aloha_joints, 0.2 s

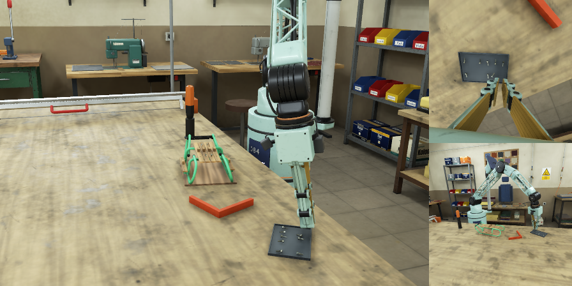R joints -42 49 85 16 45 91, 660 647 45, -11 16 -98, -86 -50 1, 11. Torso joints 9. Base. Camera 1497 1235 547, -64 -71 -30, -75 66 1
[-0.728, 0.851, 1.488, 0.271, 0.783, 1.583, 0.06, 0.009, 0.000, 0.000, 0.000]

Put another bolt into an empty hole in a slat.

[-0.722, 0.872, 1.442, 0.272, 0.825, 1.478, 0.06, 0.009, 0.000, 0.000, 0.000]
